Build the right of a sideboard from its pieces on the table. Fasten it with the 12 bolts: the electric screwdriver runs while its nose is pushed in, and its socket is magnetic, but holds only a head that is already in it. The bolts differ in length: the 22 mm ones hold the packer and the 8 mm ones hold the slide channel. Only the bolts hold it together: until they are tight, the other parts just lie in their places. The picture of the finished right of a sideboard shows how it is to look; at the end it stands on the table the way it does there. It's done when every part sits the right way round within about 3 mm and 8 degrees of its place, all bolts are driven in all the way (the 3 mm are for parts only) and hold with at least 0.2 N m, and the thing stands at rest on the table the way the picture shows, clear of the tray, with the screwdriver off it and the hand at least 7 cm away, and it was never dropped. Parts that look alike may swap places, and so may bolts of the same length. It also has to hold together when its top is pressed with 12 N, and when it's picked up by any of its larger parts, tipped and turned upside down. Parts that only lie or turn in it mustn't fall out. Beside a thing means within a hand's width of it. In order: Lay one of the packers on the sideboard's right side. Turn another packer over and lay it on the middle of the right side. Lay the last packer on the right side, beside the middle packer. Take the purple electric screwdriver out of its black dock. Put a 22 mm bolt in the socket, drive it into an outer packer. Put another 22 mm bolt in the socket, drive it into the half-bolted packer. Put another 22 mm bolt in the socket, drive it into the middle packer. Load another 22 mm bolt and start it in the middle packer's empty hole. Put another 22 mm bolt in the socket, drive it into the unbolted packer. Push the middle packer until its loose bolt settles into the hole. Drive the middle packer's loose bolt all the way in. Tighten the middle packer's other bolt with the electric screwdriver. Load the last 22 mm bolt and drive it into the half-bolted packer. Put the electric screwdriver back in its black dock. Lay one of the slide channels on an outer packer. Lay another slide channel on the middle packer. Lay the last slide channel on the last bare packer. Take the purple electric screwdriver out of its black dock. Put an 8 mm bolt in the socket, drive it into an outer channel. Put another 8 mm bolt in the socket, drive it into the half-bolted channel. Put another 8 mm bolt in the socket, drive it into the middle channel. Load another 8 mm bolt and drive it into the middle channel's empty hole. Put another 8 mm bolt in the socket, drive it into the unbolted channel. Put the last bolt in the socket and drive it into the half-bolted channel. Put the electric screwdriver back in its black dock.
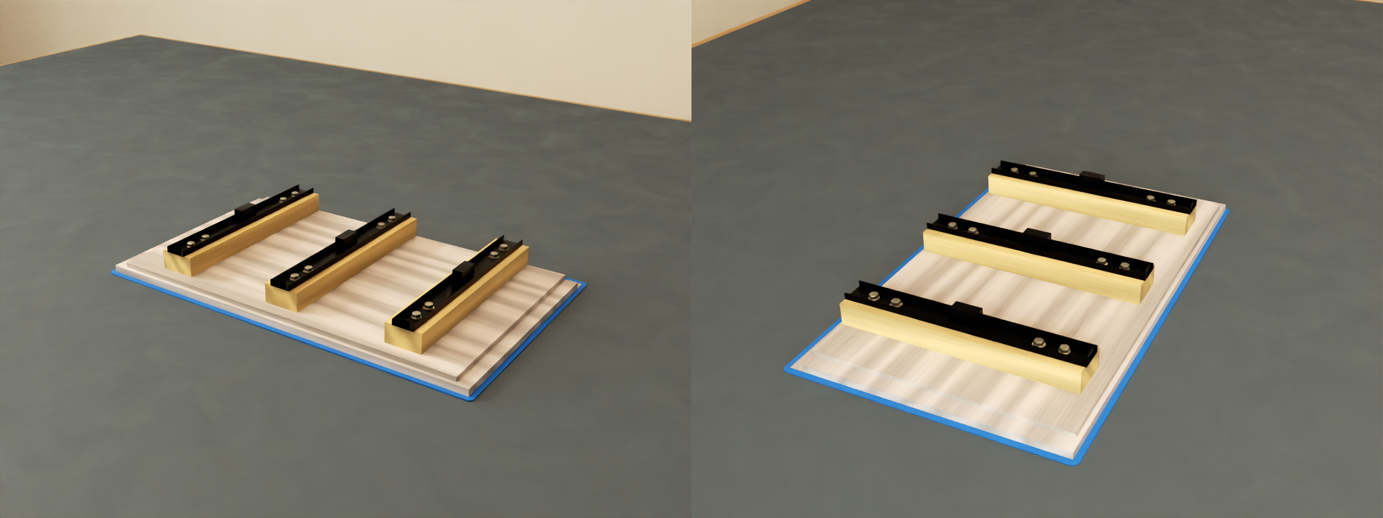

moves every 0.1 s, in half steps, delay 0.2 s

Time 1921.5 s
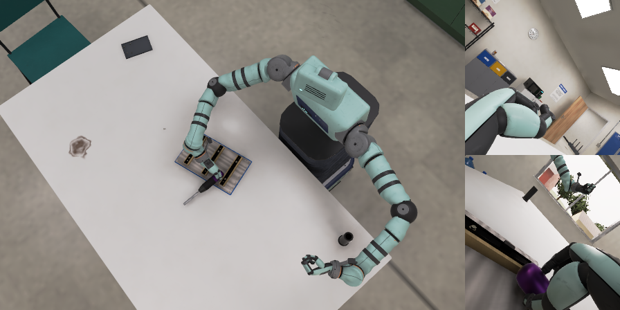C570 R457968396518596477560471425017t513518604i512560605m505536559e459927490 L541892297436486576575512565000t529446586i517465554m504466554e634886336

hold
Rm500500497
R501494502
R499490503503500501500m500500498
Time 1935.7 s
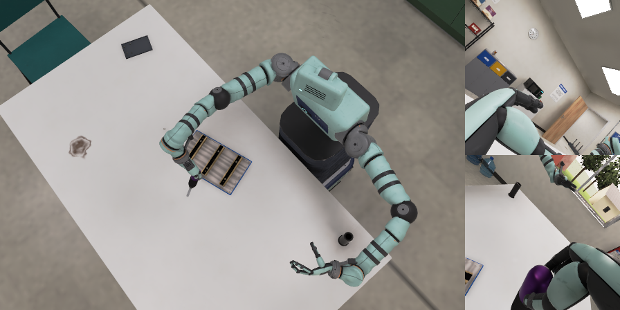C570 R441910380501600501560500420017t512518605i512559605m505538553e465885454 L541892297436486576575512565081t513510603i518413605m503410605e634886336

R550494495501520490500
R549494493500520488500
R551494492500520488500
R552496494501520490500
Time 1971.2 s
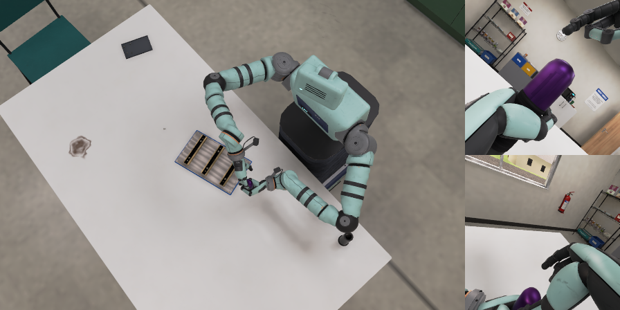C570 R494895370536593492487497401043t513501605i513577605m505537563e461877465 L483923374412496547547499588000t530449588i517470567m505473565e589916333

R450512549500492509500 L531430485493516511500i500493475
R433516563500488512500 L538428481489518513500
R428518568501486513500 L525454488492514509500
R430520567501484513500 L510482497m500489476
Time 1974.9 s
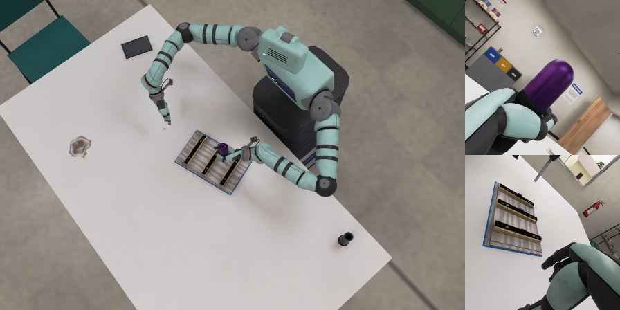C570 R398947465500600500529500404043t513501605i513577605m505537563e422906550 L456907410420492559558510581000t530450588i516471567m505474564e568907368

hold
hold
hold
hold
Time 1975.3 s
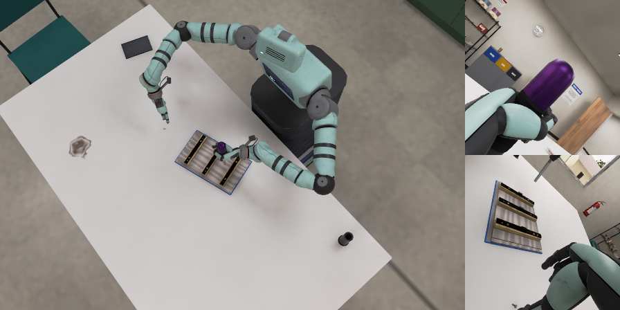C570 R398946464500600500529500404043t513501605i513577605m505537563e422906551 L457908409419491559558509581000t530450589i516471567m505474564e568907369

Lt498488492
hold
hold
hold
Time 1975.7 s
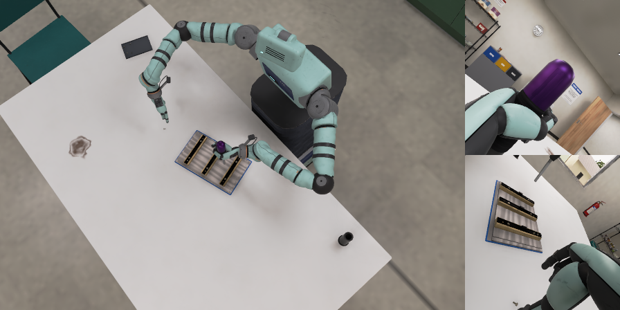C570 R397947465500600500529500404043t513501605i513577605m505537563e422906551 L456908410420492559558510581000t530450588i516471567m505474564e567907369

hold
hold
hold
hold
hold
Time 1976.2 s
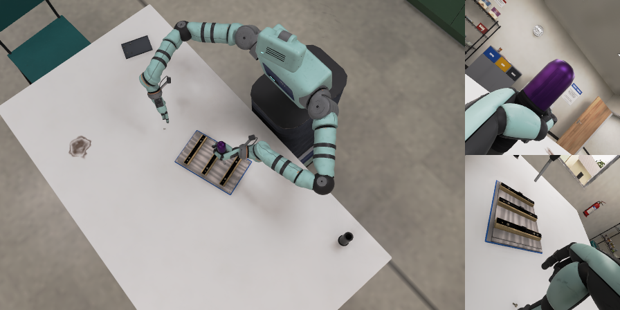C570 R397947465500600500529500404043t513501605i513577605m505537563e422906551 L456907410420492559558510581000t530449588i516471567m504474564e567907369

hold
hold
Lt499489493
hold
Li501493475
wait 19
Lm501488478
hold
Li500493475
hold
Lt498489494
hold
hold
hold
hold
Lm500488478
hold
hold
hold
hold
hold
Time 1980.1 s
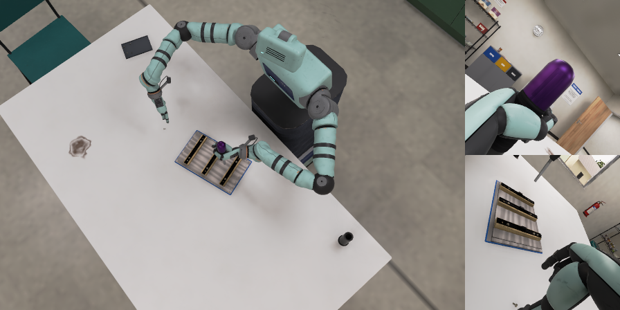C570 R397947465500600500529500404044t513501605i513577605m505537563e422906551 L456907410420492559558510581000t530449588i517471567m505474564e567907369

hold
hold
Lt499488493
hold
hold
hold
Lt498488492
Lm500488478
hold
hold
hold
hold
Li501493475
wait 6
Lt499489493
hold
Rt500499500i500501500
Rt500497500i500505500
Rt500493500i500509500
Rt500490499i500510499
hold
hold
hold
hold
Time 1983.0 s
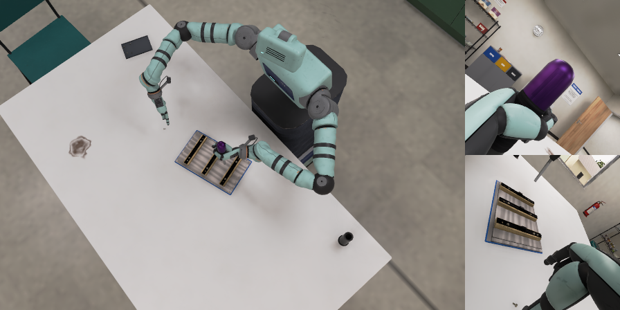C570 R397947465500600500529500404059t513491604i513588604m505537563e422906551 L456907410420492559558510581000t530449588i517471567m505474564e567907369

Rt500499500
hold
Rt500501500i500498500
Rt500507501i500493500
Rt500510499i500488493
Rt500512494i500489490
Rt500510493i500490487
Rt500507493i501491492
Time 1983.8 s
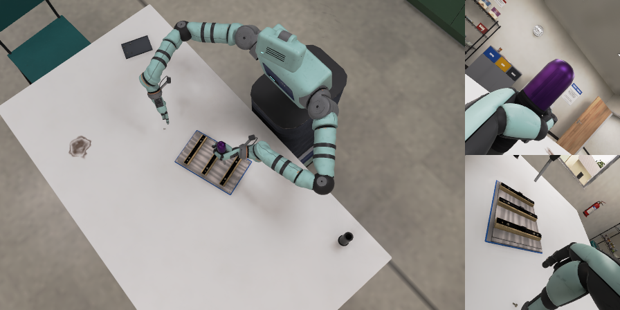C570 R397947465500600500529500404048t513496603i513575602m505537563e422906551 L456907410420492559558510581000t530449588i517471567m505474564e567907369

Ri501490496 Lt498489494i500493475
Ri501491499
Rt499498489i501489499
Rt500507493i502488500
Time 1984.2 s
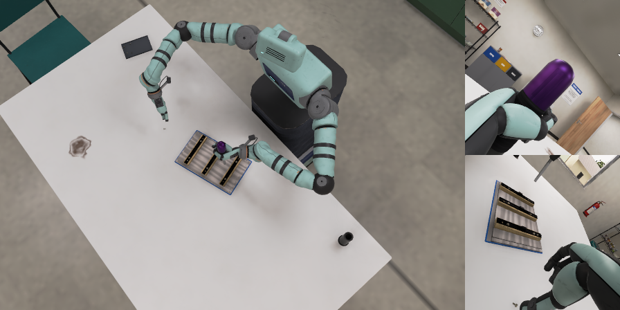C570 R397947465500600500529500404029t513510603i513565592m505537563e422906551 L456907410420492559558510581000t530449588i516471567m505474564e567907369

Rt501510495i501495500
Rt501511497i501495500
Rt501509499i500497500
Rt501509500
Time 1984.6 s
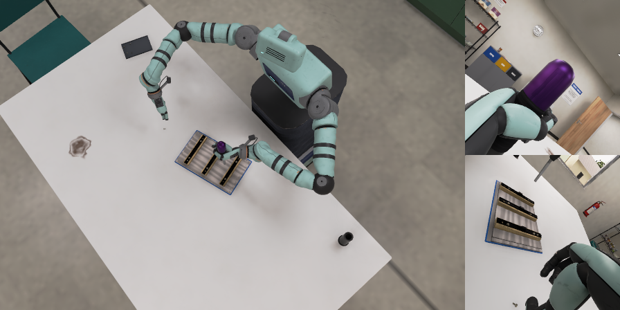C570 R397947465500600500529500404018t514515591i515553592m505537563e422906551 L456907410420492559558510581000t530450588i516471567m505474564e567907369

Rt501510500
Rt500501499i501496498m500500499
Rt500506497i502490495m500500497
Rt501512493i503485491
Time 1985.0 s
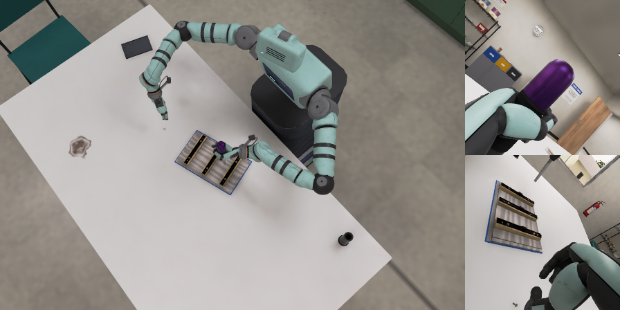C570 R397947465500600500529500404005t515526591i515550592m505537563e422906551 L456907410420492559558510581000t530450589i516471567m505474564e567907369

Rt502515492i503487491m500500497 Lt499488493
Rt500496502i498508504m500500502
Rt499497503
Lt498488492
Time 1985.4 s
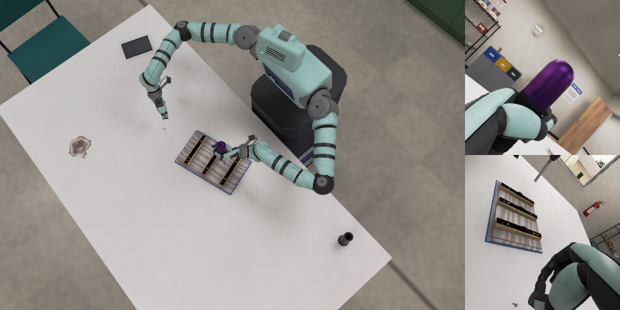C570 R397947465500600500529500404000t515532587i517541587m505537559e422906551 L456907410420492559558510581000t530450589i516471567m505474564e567907369

Ri499504502
Rt500500501
hold
hold
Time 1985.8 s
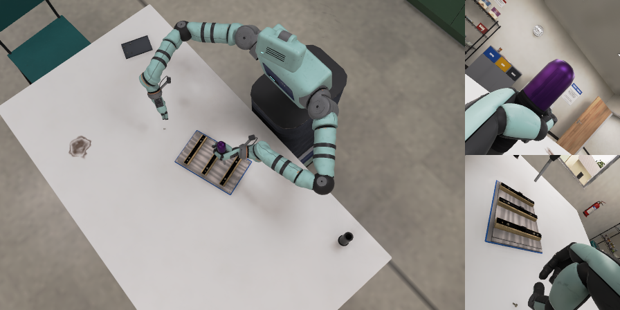C570 R397947465500600500529500404002t514529591i515550592m505537562e422906551 L456907410420492559558510581000t530449588i516471567m505474564e567907369

Li501493475
hold
R494516494
R482546485
R474562478 Lt499489493
R475564475
R475564475
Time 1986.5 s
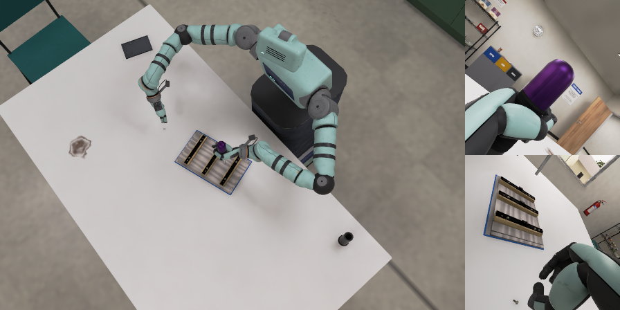C570 R394956462501600500529500404002t514529591i515550592m505537562e422912545 L456908410419492559558510581000t530449588i516471567m505474564e567907369

R475564475499500503500
R483546482
R494518494
hold
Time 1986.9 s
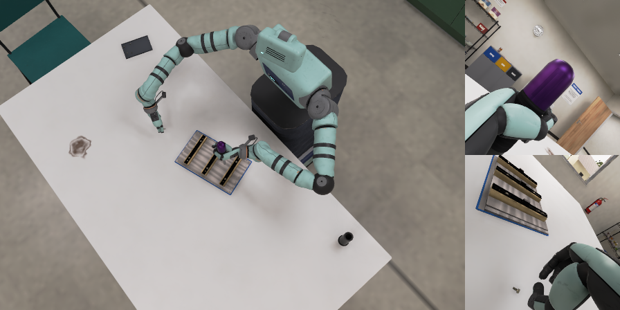C570 R388969457501600500529500404002t514529591i515550592m505537562e423919536 L456908410419492559558509581000t530449588i517471567m505474564e567907369

hold
hold
R501498502
hold
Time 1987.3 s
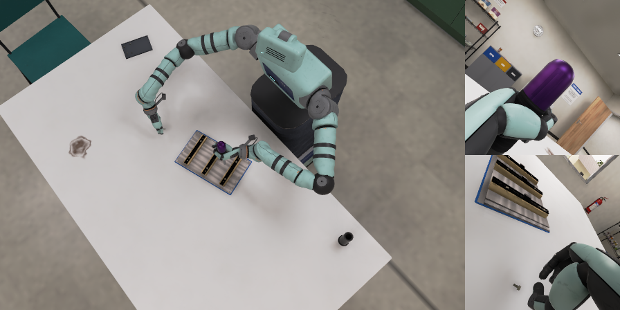C570 R388970457500600500529500404002t514529591i515550592m505537562e423919536 L457907410420492559558510581000t530449588i517471567m505474564e567907369

R503496501
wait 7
Lt498489494
hold
hold
hold
Li500492475
hold
hold
hold
hold
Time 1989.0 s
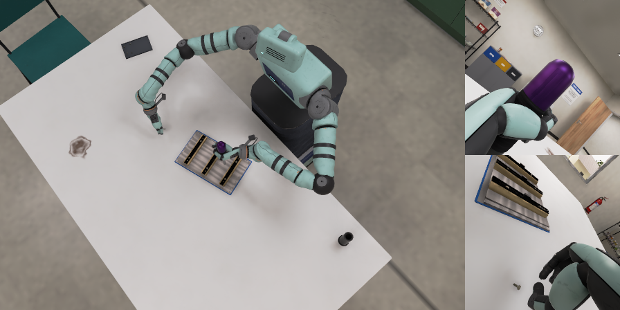C570 R388970457500600500529500404002t514529591i515550592m505537562e423919535 L456907410420492559558510581000t530449588i516471567m505474564e567907369

hold
hold
hold
Lt499488493
hold
hold
hold
Lt498488492i501493475
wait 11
Lt499489493
hold
hold
hold
hold
hold
R505500504500498500500
R509514511500494500500
R512524516500492500500
R512526516499492503500
R510520513499492503500
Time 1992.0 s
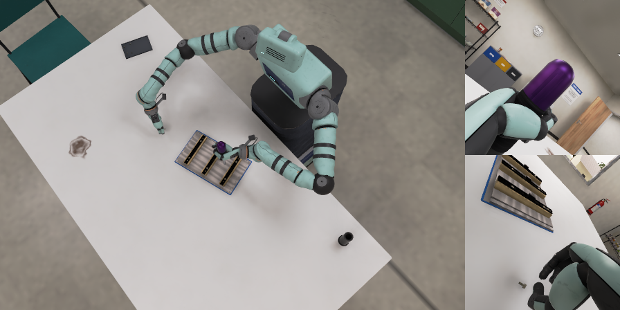C570 R389974458500600500533500405002t514529591i515550592m505537562e423921537 L456908410420492559558510581000t530449588i516471567m505474564e567907369

R507516508500496500500
R504510502
R504502502
hold
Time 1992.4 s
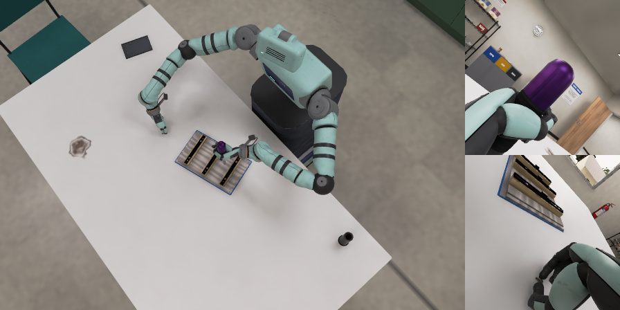C570 R390978460499600500536500407002t514529591i515549591m505537562e424924537 L456907410419492559558510581000t530449588i516471567m505474564e567907369

hold
Rt500504500i500497501
Rt500505500i500496501
Ri500495500
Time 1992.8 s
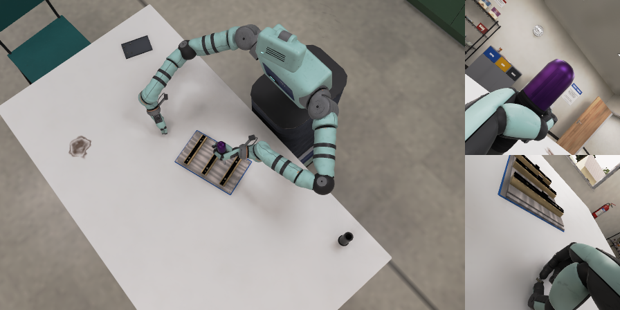C570 R390978460499600500536500407001t514529591i515549591m505537562e424924537 L456907410420492559558510581000t530449588i516471567m505474564e567907369

Rt501501500i501495500 Lt498489494
Rt500500499i500499499
Rt500502498i500498498m500500498
Ri500499499m500500497
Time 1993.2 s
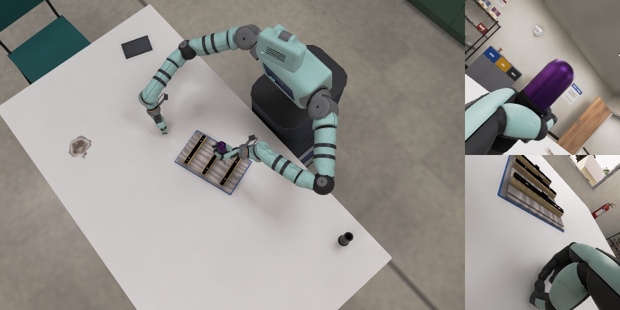C570 R390978460499600500536500407000t515532591i516545592m505537562e424924537 L457908409420492559558510581000t530450588i516471567m505474564e567907369

R501498502i500498500
Rm500500497
hold
Rm500500497
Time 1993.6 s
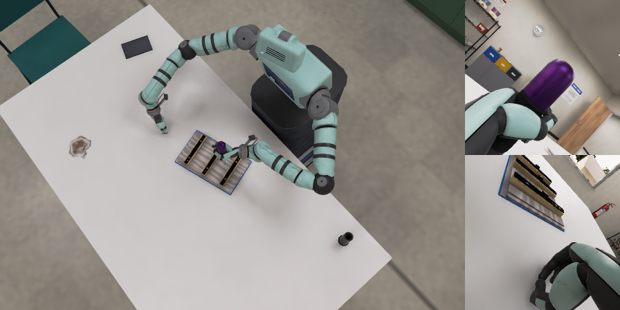C570 R390978460499600500536500407000t514533589i516545591m505537559e424924537 L457907410420492559558510581000t530450588i516471567m505474564e567907369

Lt498488493
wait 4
Ri500498499
hold
Lt499488492
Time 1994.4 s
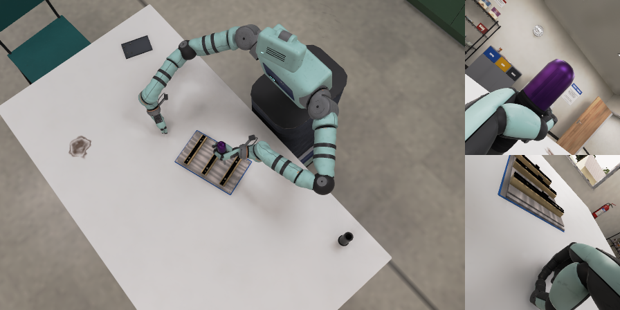C570 R390978460499600500536500407000t515533589i516545591m505537556e424924537 L457907410420492559558510581000t530450589i516471567m505474564e567907369

Li500492475
R501494502t500501500i500499500 L499494510
R504490502 L495494519
R511478503496496509500m500500501 L490492527
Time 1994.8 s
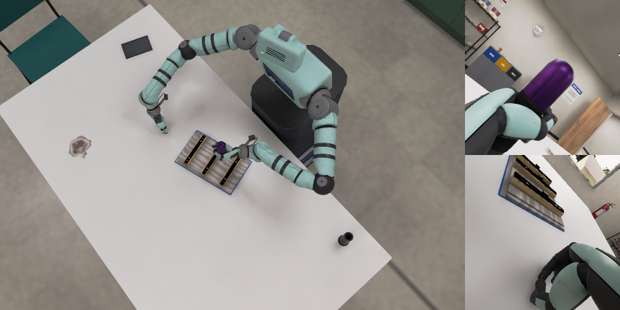C570 R390978460499600500536500407000t515533589i516545591m505537556e424924537 L456907410419492559558510581000t530449588i516471567m505474564e566907369

R521468504491492521500 L491490533
R530466508487486526500 L489488541497498499500
R536470512486482524500m500500501 L485488550
R538476511485480522500e507494544 L483488551499498498500
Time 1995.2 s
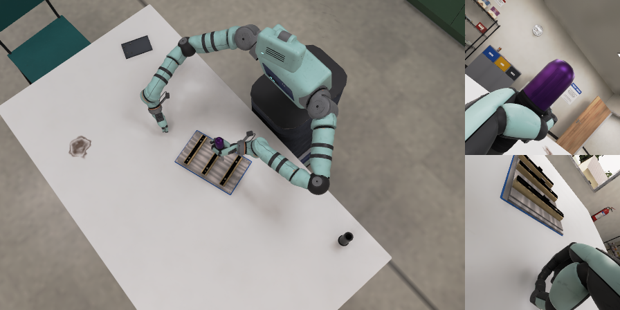C570 R393973460489599495540500408000t515534590i516545591m505537557e424922546 L454907416419492559558510581000t530449588i516471567m505474564e559908370

R538478511485478522500m500500501 L483488551
R541478511484478521500m500500501 L483488551498498501500
R543478510481478520500 L484488548t498489493m501488479
R543480510481480520500 L485488550499498498500
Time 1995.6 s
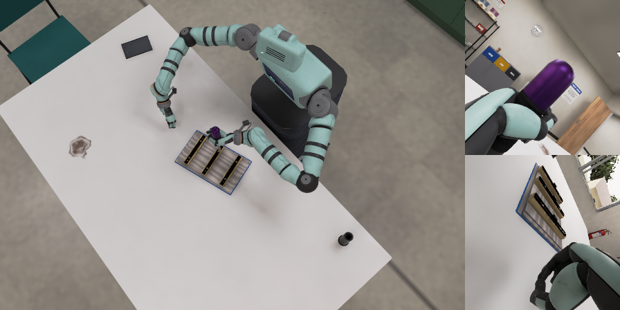C570 R400968462472594481554499416000t515534590i516545591m505537558e426920557 L449905427419492558557510582000t530449588i516471567m505474564e547910373

R540482510480480518500m500500501 L484488553499498498500
R540484510479478516500 L483488551
R541486511478480517500 L483488551i501493475
R541488511477480516500 L484490548497498499500
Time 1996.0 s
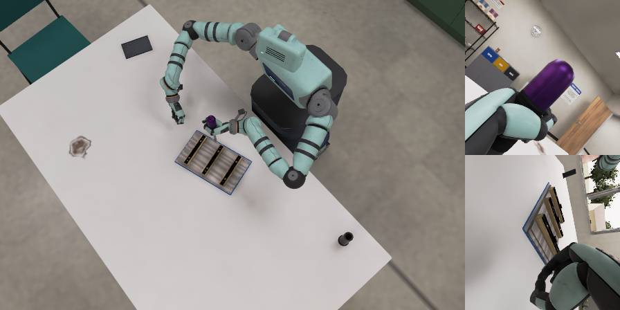C570 R409964464463585462567496426000t515534590i516545591m505537558e431922566 L445903438418492556556511582000t530449588i516471567m505474564e535911379

R538490511478478515500 L485490547m500488479
R540490510478478515500 L484488548500498500500
R540490510476480514500 L485488550500498500500e453496538
R538490511476480514500 L485488550
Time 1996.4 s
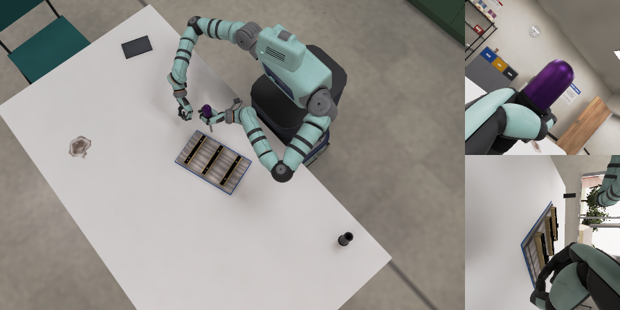C570 R417962466461572443579494439000t515534590i516545591m505537559e436927573 L441902449417492556555511583000t530449588i516471566m505474564e524912386

R538488511476478514500 L486488549
R538488511476478514500 L486488549497498499500
R537490509476480514500 L486490549
R537490509476480514500 L486490549499498498500e465492543
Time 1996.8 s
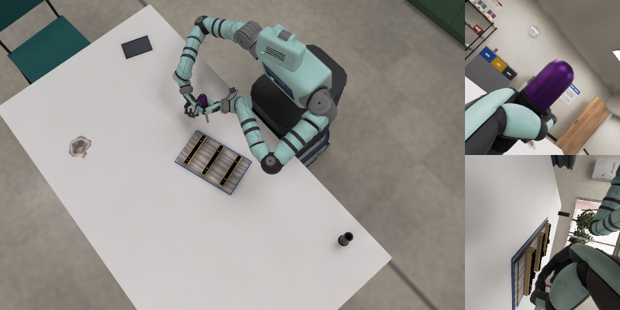C570 R425960468465556425588492454000t514534590i516545591m505537559e445935578 L436900461417492555554512583000t530449588i516471566m505474564e515911395

R537490509477480516500 L485488547
R537488509477480516500 L487488542
R536488512476478514500 L489490534
R533490509479482512500 L492490527500498500500
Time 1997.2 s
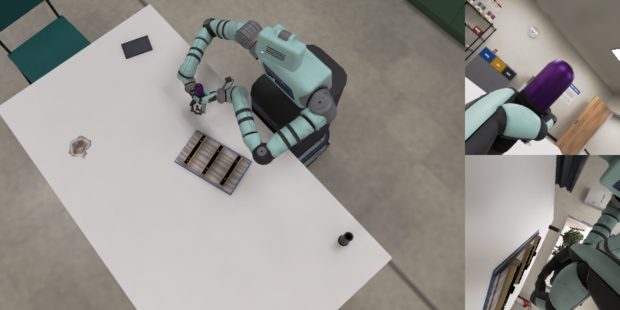C570 R433958469473537411595496469000t514534590i516544591m505537559e453944580 L432898471416493554553512584000t530449588i516471566m505474564e508910405

R525492504484486509500 L496490525e483492526
R515494503491492505500 L499492519
hold
hold
